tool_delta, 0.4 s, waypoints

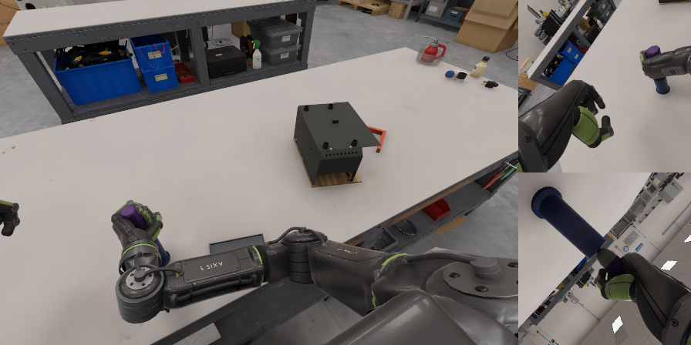R -235 452 332, 21 9 97, -96 22 19, 0, tips 35 64 103, 20 39 66, 5 38 67, -9 33 64, -22 32 61. L -416 365 191, 0 100 4, -6 4 -100, 6, tips 17 -32 106, 18 -62 108, 6 -44 74, -10 -40 66, -21 -39 60. Base. Head -26 46. Camera 607, 0 72 69, 100 0 0

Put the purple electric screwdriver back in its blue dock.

R511502500500501500500t499501500i500507490m500508490r499510487l500507487 L500500500t500501500i500500500m500500500r500500500l500500500 B500500500 E501500
